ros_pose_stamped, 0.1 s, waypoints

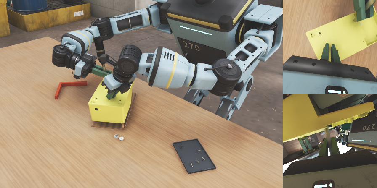R 542 -152 154, -51 81 -29, -86 -51 7, 11. L 613 -45 126, 1 -51 -86, -100 0 -1, 8. Base. Camera 1160 668 656, -61 -61 -51, -71 70 0
right_pose: {position: {x: 0.5422, y: -0.1525, z: 0.1536}, orientation: {x: -0.687, y: 0.416, z: 0.532, w: 0.268}}
right_gripper: {position: 0.0113}
left_pose: {position: {x: 0.6125, y: -0.0452, z: 0.1264}, orientation: {x: 0.682, y: -0.681, z: 0.191, w: 0.186}}
left_gripper: {position: 0.0082}
base: {forward: 0.0000, left: 0.0000, turn_left: 0.000}

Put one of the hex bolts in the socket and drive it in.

right_pose: {position: {x: 0.5455, y: -0.1526, z: 0.1527}, orientation: {x: -0.709, y: 0.385, z: 0.538, w: 0.243}}
right_gripper: {position: 0.0001}
left_pose: {position: {x: 0.6123, y: -0.0452, z: 0.1135}, orientation: {x: 0.686, y: -0.679, z: 0.186, w: 0.184}}
left_gripper: {position: 0.0091}
base: {forward: 0.0000, left: -0.0002, turn_left: 0.000}
